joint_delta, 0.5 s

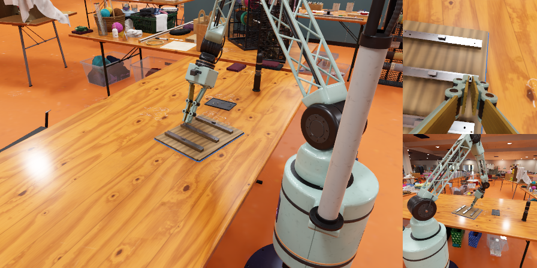R joints 32 38 116 41 43 -142, 645 -200 52, 11 45 -88, 97 -25 -1, 6. Torso joints 5. Base. Camera -7 943 728, 39 -77 -50, -89 -46 1

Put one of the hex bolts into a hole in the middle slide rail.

R502502500501499497495
